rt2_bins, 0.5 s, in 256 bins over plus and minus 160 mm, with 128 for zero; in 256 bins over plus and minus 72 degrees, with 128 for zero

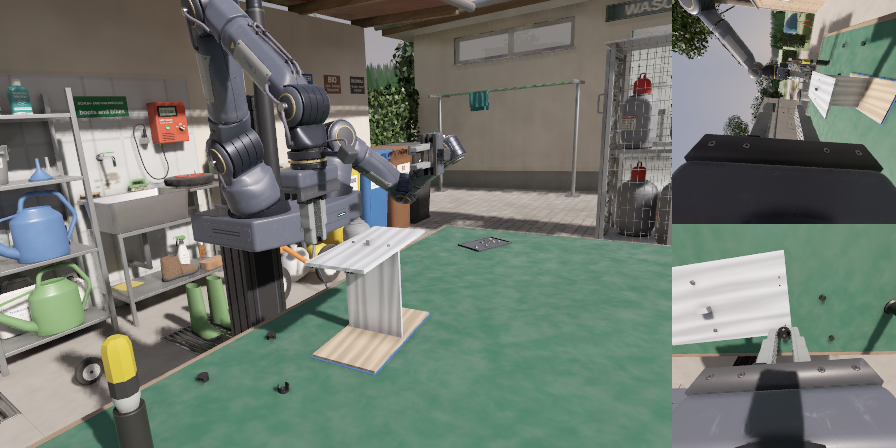R 427 -343 244, -1 2 -100, 6 -100 -2, 19. L 402 94 335, 1 -100 0, 0 0 -100, 32. Base. Camera 929 -908 436, -61 76 -23, 79 61 -7

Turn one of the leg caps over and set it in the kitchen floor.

0 128 126 114 127 128 128 255 128 128 128 128 128 128 181 128 128 128
